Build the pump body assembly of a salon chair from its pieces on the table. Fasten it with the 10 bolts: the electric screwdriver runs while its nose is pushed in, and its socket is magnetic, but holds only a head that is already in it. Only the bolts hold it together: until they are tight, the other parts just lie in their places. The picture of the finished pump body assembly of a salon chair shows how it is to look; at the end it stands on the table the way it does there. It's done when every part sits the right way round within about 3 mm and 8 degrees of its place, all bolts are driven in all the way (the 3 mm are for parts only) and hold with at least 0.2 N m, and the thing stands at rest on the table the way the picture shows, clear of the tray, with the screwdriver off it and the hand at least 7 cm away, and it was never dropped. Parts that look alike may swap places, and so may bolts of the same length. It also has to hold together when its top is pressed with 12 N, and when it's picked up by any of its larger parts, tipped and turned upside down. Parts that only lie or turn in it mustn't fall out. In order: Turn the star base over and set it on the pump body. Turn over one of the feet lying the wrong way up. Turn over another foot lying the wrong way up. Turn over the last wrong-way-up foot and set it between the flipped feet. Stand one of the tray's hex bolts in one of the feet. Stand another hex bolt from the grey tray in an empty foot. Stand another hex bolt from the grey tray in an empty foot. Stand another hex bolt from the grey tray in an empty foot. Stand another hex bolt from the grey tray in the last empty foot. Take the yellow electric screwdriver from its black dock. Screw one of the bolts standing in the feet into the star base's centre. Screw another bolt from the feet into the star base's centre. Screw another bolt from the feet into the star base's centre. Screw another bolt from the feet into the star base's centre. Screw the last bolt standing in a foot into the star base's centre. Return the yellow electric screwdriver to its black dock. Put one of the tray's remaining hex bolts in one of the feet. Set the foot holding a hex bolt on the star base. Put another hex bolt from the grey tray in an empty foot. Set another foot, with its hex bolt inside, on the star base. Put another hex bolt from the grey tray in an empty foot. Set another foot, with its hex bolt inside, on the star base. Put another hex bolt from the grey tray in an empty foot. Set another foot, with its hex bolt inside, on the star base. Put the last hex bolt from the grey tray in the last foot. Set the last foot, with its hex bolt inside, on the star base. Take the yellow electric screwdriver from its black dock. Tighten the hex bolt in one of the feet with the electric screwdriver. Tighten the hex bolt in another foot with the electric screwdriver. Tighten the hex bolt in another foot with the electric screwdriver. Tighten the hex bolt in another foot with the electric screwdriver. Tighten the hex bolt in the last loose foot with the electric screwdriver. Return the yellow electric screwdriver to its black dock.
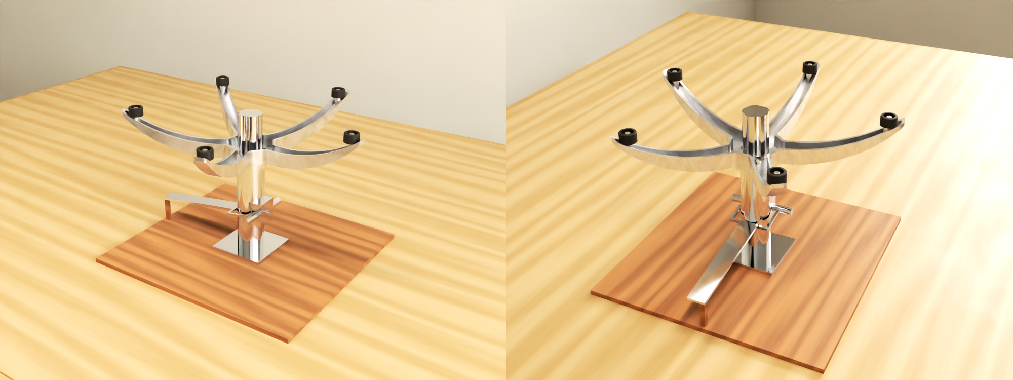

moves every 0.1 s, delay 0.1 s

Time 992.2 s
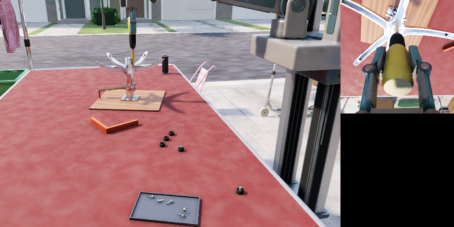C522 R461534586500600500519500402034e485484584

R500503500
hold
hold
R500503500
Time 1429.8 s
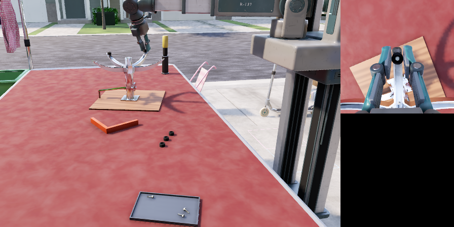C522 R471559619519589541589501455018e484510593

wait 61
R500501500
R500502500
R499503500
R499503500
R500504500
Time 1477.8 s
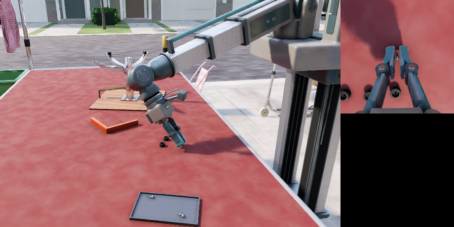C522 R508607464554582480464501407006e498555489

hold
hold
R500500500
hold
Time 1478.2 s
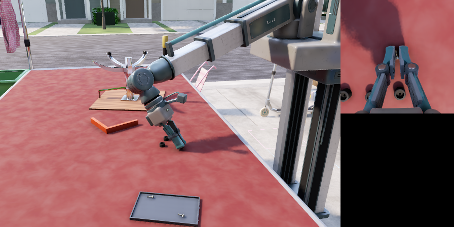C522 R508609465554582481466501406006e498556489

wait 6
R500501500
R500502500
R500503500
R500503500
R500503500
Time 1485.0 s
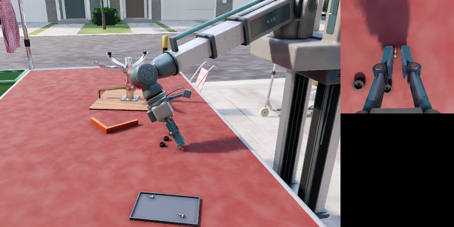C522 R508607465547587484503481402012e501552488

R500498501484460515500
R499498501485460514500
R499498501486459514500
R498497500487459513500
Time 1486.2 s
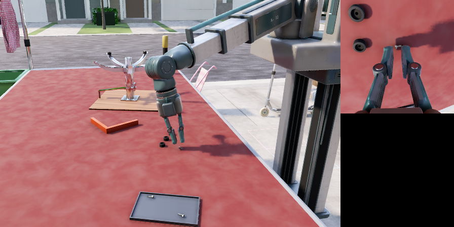C522 R508605466522597494597478498012e513545485

R499503500494456510500
R498503500495456510500
R498503500496456509500
R498503499497456509500
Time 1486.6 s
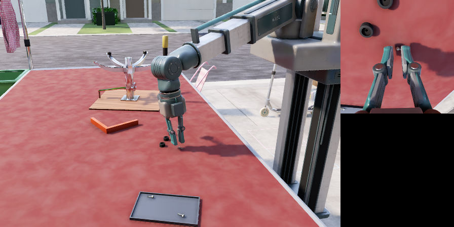C522 R507606466512599496586491551012e518545484

R499503499498456509500
R499504499498456509500
R500504500499457508500
R500504500500465506500
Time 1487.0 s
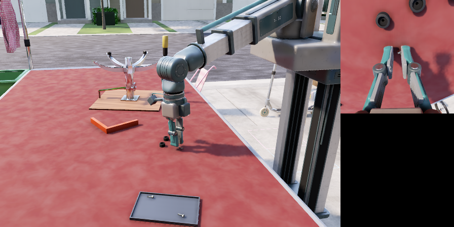C522 R507607466505600498557499582012e521545483

hold
R500501499500490502500
hold
hold
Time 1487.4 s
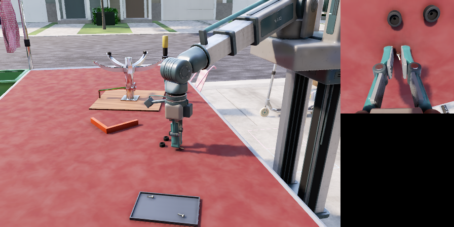C522 R507608466501600499535501594012e524546482

hold
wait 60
R500500500500496500503
R499501500500485500500
R499502500500478500500
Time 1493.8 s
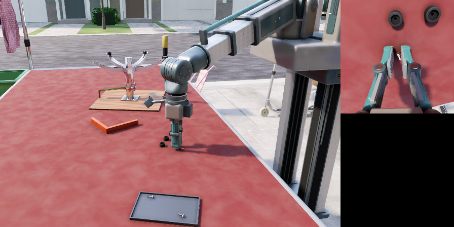C522 R507608466501600499534501594013e524546482

R499504501500481500494
R499506501
R500506500
R500506500
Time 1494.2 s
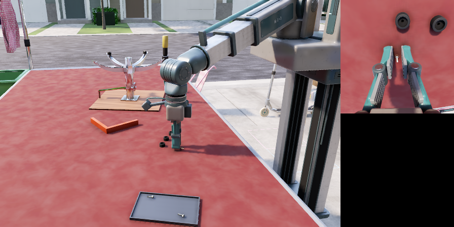C522 R506609466501600499515501599010e523547482

R500504499
R500503500500500500490
hold
R500501500
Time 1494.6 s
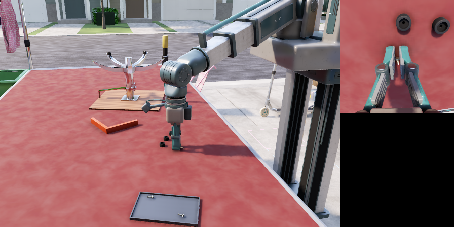C522 R506610466501600499515501599006e523548482

hold
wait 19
R500499500501500501500
R499492500504501505500
R498486500509503510500
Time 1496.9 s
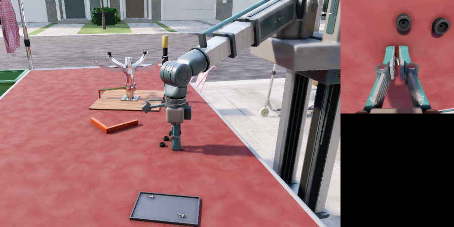C522 R506610466501600499515501599006e523548482

R497484501515505518500
R496485503519507526500
R496487503520508532500
R495488503519508536500
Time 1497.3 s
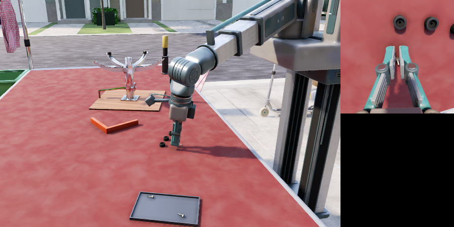C522 R506606466482597515522489597006e534546474

R495489502517506538500
R494489502514504539500
R494489501511502540500
R494489501509500541500
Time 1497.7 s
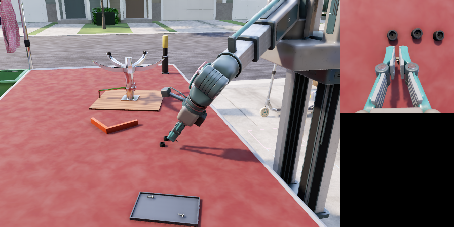C522 R505603467451581532533483593006e546551468

R493492502506498542500
R492495502504496541500
R490500503502494538500
R489505503501493531500
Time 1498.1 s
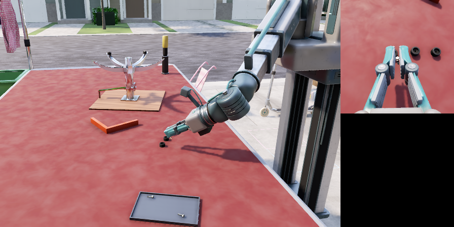C522 R503601468421549537538493592006e558564466

R488510503501494520500
R490511503
R493508502500499504500
hold
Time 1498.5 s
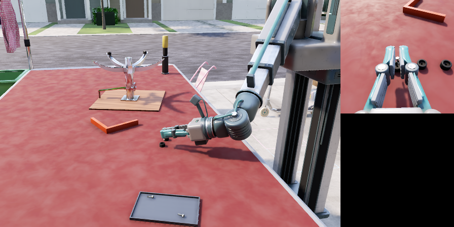C522 R500603469409525532533502594006e561577469

hold
hold
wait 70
R499502500499500501500
R499503500497500501500
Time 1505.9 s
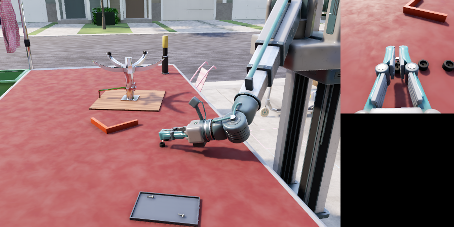C522 R499604469408524532533502594006e561579469

R499505500494500502500
R500505500493500503500
R501505500494500503500
hold
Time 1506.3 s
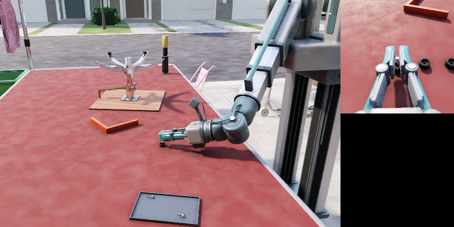C522 R499606469408524531533508594006e561580470

hold
R500501500499500500500
hold
hold
hold
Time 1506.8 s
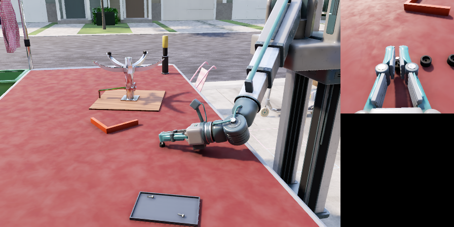C522 R499607469408524530533511594006e561581470

hold
hold
hold
hold
hold
hold
hold
hold
hold
hold
hold
hold
hold
hold
hold
hold
hold
hold
hold
hold
hold
hold
hold
hold
hold
hold
hold
hold
hold
hold
hold
hold
hold
hold
hold
hold
hold
hold
hold
hold
hold
hold
hold
hold
hold
hold
hold
R501501500
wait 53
R499500500
hold
R499501500
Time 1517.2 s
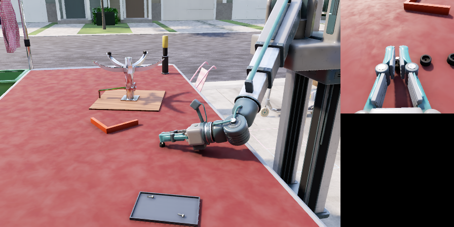C522 R499607469408524530533512594006e561581470

R499501500
R499502500
R499502500
R500503500
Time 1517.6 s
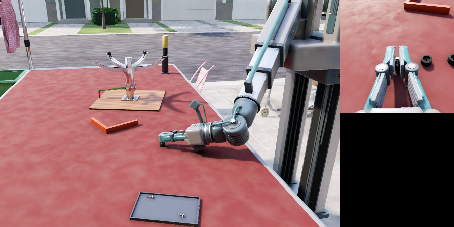C522 R499607469408524530533512594006e561581470

R500504500
hold
hold
hold
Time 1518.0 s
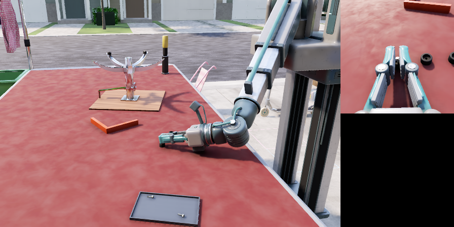C522 R499608469408524530533512594006e561582470

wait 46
R500500500500500500514
hold
hold
hold
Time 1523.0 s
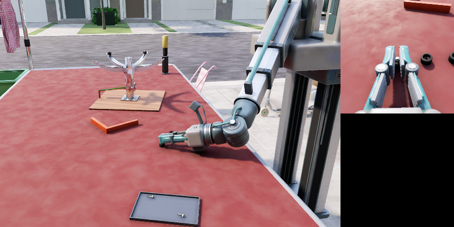C522 R499608469408524530533512594018e561582470

hold
R501498500
R502495499
R505491498
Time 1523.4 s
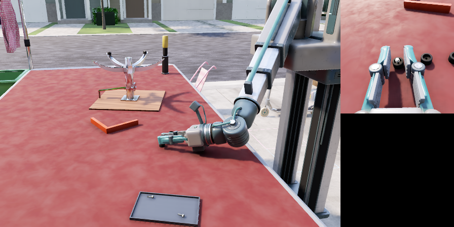C522 R499608469408524530533512594020e561582470

R506489498
R505491499
hold
hold
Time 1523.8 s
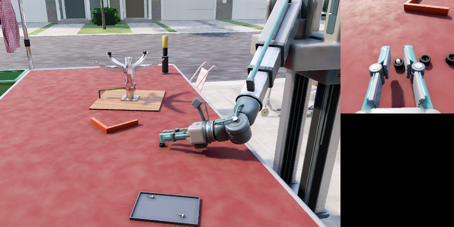C522 R500605469408524530533512594020e562579470

hold
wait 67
R500499500499500500500
R499494500493502500500
R499489500485505500500
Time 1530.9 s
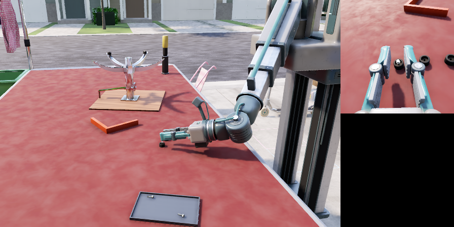C522 R500605469408524530533512594020e562578470

R499489500473510500500
R499492501465514499512
R500496501459517499500
R499497501458519500500
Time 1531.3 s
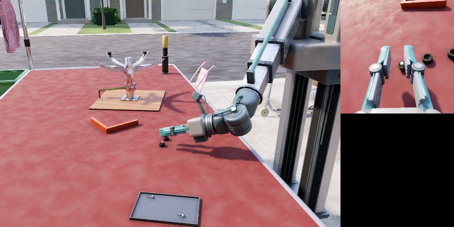C522 R500602469410531531541532585021e561573470

R500499501457521500500
R499499501458523500500
R500500501459524500500
R499499501459525500500
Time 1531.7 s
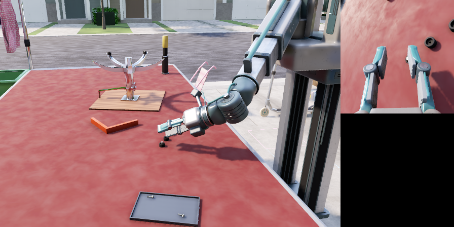C522 R500601469418547531557565551032e557564470

R499500501460526500500
R499499501461527500500
R500500501462528500500
R500500501463529499500
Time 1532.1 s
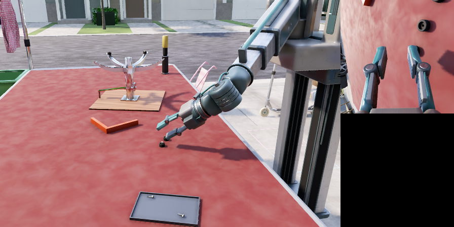C522 R500601469427562529565576501032e553557472

R500500500463530499500
R500500500464531498500
R499500500465532498500
R499500500466533497500
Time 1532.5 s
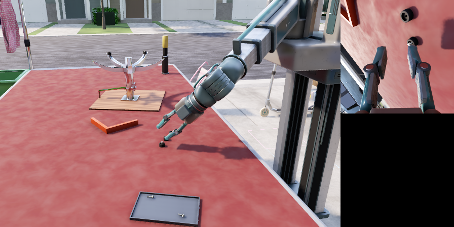C522 R499601469437574524558565451032e549552475

R498501500467534497500
R498501500467535496500
R499500499468536496500
R499500500469536495500
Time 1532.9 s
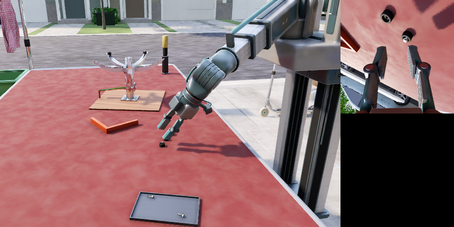C522 R499601469448584515530534411032e542546480

R499500500470536494500
R498500500471537494500
R498500499472538493500
R499500499472538492500
